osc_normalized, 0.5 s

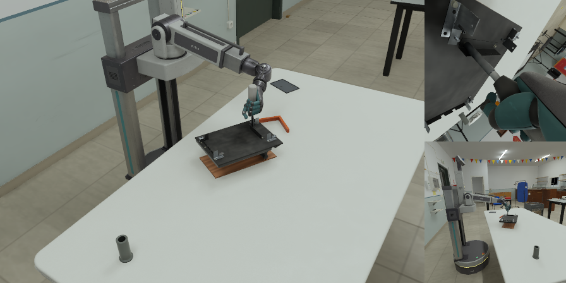R 598 -215 203, -41 -89 -19, 86 -30 -42, 0, tips 37 65 102, 19 31 74, 6 29 74, -8 26 68, -20 27 68. Base. Camera 1379 -1503 1103, -49 66 -57, 82 56 -4

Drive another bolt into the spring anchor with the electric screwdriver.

[0.001, 0.001, -0.025, 0.000, 0.000, 0.000, 1.00, 0.000, 0.000, 0.000, 0.000, 0.000, 0.000, -0.001, -0.009, 0.000, 0.000, 0.000, 0.000, 0.000, 0.000, 0.000, 0.000, 0.000, 0.000]
